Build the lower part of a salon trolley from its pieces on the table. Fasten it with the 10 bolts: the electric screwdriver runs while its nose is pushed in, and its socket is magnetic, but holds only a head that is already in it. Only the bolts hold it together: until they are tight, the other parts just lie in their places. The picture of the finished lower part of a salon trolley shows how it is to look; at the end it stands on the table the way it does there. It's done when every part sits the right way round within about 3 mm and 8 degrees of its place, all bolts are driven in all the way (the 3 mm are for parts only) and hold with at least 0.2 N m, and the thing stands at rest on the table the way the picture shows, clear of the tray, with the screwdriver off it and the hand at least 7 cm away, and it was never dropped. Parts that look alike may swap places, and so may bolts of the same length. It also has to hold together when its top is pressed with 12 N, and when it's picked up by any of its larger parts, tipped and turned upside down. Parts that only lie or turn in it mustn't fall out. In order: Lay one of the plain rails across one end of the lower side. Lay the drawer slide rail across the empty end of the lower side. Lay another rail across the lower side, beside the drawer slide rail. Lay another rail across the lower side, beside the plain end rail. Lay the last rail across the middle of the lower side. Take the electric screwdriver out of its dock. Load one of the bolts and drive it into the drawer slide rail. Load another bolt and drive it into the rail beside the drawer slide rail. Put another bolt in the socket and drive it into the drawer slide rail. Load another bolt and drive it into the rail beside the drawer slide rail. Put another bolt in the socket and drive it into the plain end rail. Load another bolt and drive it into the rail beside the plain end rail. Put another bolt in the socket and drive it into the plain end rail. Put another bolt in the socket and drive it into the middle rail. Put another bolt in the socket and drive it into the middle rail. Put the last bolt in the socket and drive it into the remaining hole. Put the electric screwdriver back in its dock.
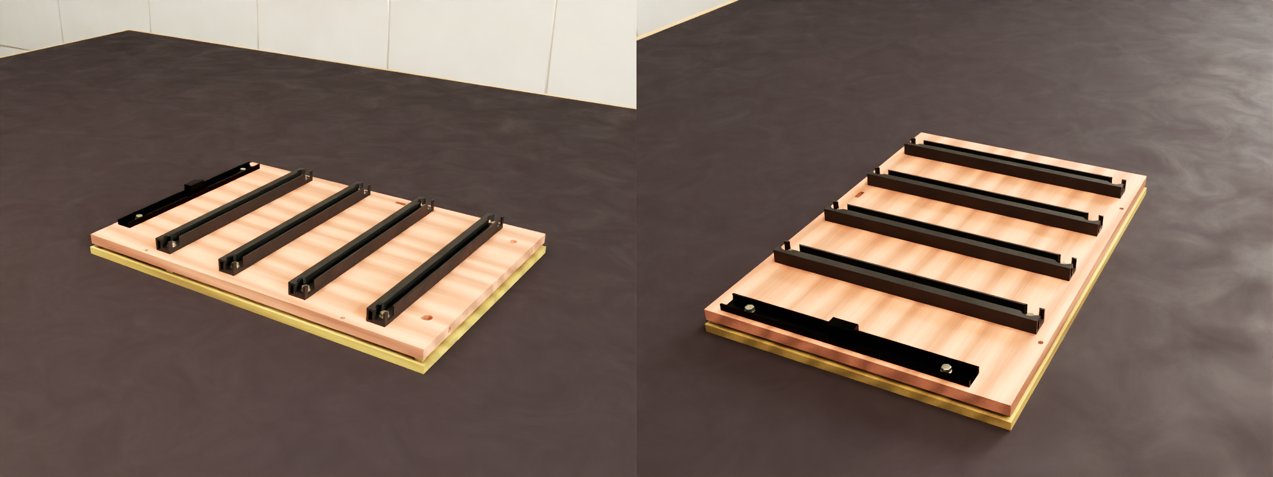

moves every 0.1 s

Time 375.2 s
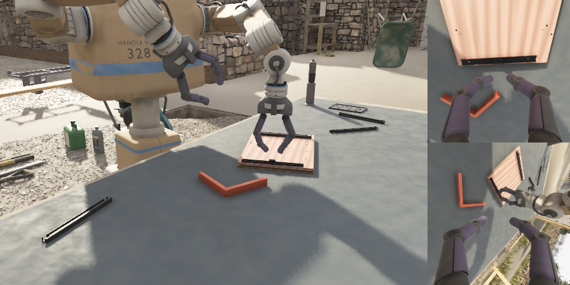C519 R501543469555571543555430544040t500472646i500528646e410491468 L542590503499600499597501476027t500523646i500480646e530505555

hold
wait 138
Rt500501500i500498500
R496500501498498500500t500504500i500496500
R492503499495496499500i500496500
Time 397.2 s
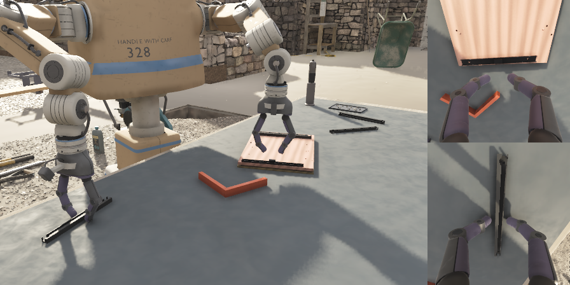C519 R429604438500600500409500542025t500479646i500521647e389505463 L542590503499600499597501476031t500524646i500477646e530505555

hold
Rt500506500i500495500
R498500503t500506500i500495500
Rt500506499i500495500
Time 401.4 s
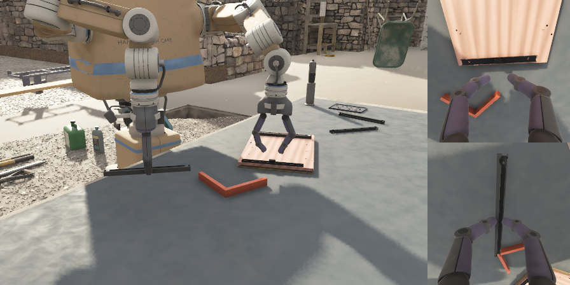C519 R467585457499600500490500600007t500489645i500512646e418496469 L542590503499600499597501476031t500524646i500477646e530505556

R545494524499536500500e545501524
R542495523500533499500
R536496519499527499500e537505526
R525498514499520499500
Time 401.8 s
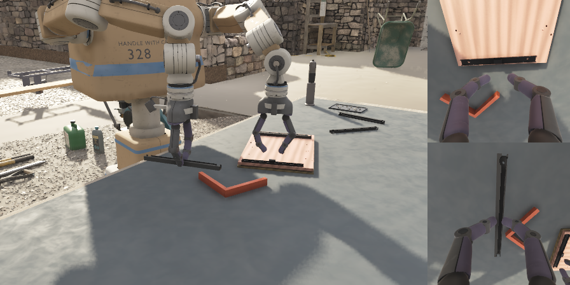C519 R485583466499600500537500593007t500489645i500512646e435497479 L542590503499600499597501476031t500524646i500477646e531505556

R516498509500513500500
R506498505500506500500
hold
hold
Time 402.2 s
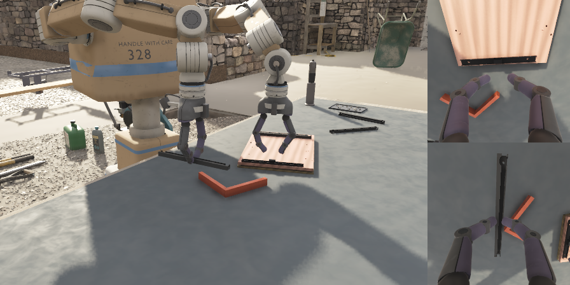C519 R489583468499600500548501588007t500489645i500512646e440498483 L542590503499600499597501476031t500524646i500477646e531505556

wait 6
Ri500456467
hold
hold
hold
B500505503
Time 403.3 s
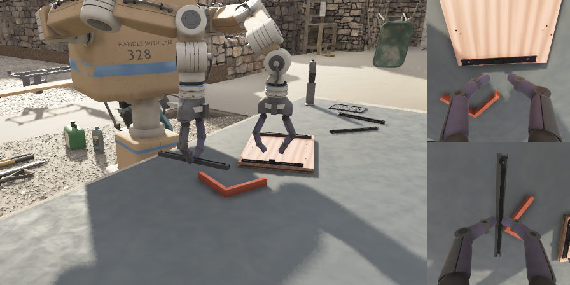C519 R489583468499600499548501588007t500489645i500512646e439497483 L542590503499600499597501476031t500524646i500477646e531505556

B499516511
B497529520
B495542528
Rt500529483 B494552535
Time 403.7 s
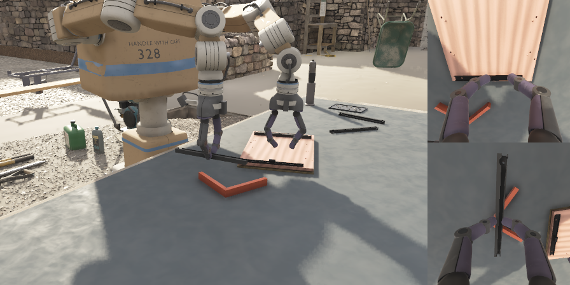C519 R503583478500600500543500590007t500489645i500512646e453497491 L554590516499600499598501481031t500524646i500477646e541505569

B493558540
B493561542
B493560541
B494556538
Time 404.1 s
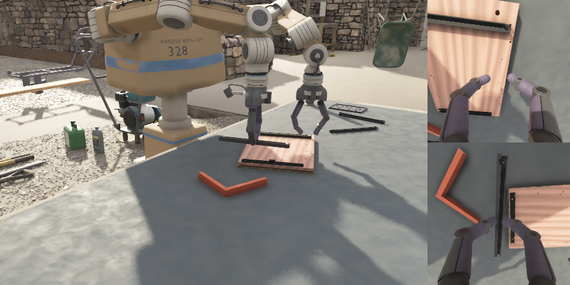C519 R533583505499600499532501595007t500489645i500512646e481497511 L579590548499600499600501493031t500524646i500477646e559505598

B495547532
B496535524
B498522515
hold
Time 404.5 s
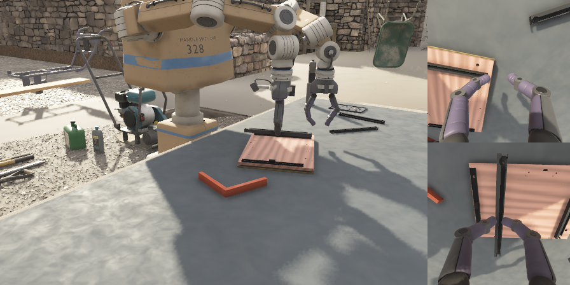C519 R550583523499600499525501597007t500489645i500512646e497497525 L593590570499600498600501500031t500524646i500477646e568505617

hold
hold
hold
hold
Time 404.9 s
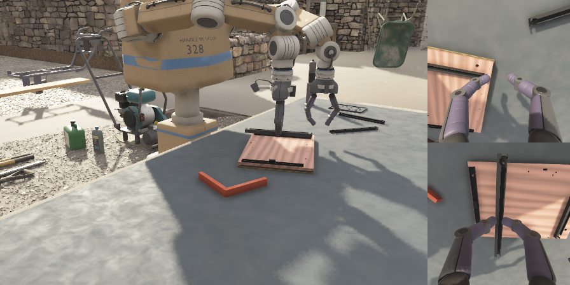C519 R550583523500600500525501597007t500489645i500512646e498498525 L593590569499600499600501500031t500524646i500477646e569505618

hold
hold
hold
hold
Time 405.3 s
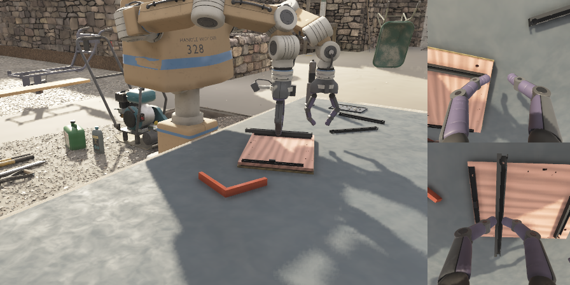C519 R550583523500600499525501597007t500489645i500512646e498497525 L593590569499600499600501500031t500524646i500477646e569505618

hold
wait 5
R498503501
R497511502
R497520502500499500500
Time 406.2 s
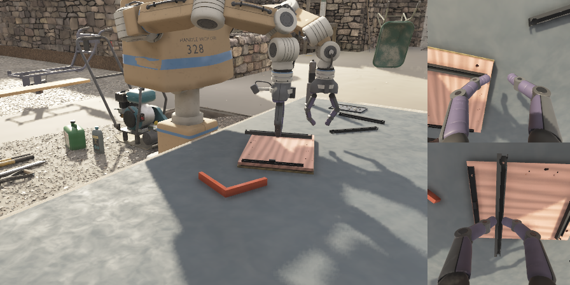C519 R550586523499600499525501597007t500489645i500512646e498499525 L593590569499600499600501500031t500524646i500477646e569505618

R497526502
R498525502
R498517501
R499509501
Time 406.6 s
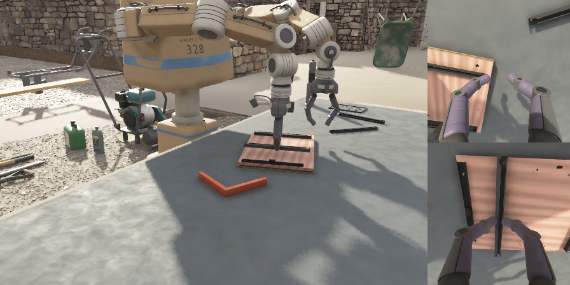C519 R549595523499600500524501597007t500489645i500512646e499505525 L593590569499600499600501500031t500524646i500477646e569505618

R499504501
R499502501i500456466
R498500501500500499500
hold
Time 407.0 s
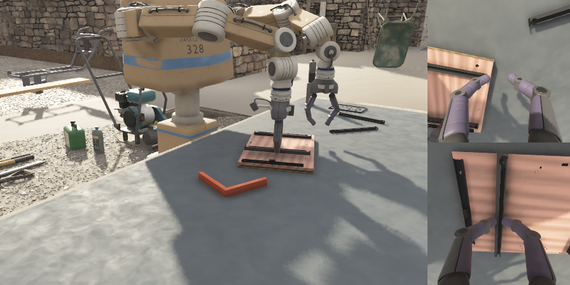C519 R550597523500600500524501597007t500489645i500512645e499507525 L593590569499600499600501500031t500524646i500477646e569505618

Ri500456467
R499498501
hold
hold
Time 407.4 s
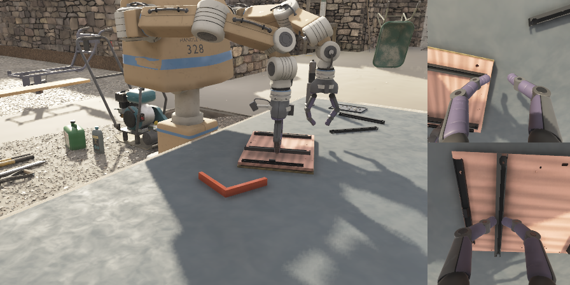C519 R550597523500600500524500597007t500489645i500512645e499507525 L593590569499600499600501500031t500524646i500477646e569505618

hold
hold
hold
hold
hold
hold
hold
hold
hold
hold
Ri500456466
hold
hold
hold
hold
hold
hold
hold
hold
Rt500528483
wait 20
Rt500528484
hold
hold
hold
hold
hold
